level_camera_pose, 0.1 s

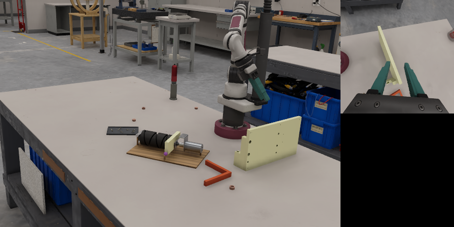R 371 416 1459, 55 83 -7, 15 -18 -97, 40. Camera 699, 1 32 95, 100 -4 0
R593604615555583493515482403040

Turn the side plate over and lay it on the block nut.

R595608615546589501530486406040
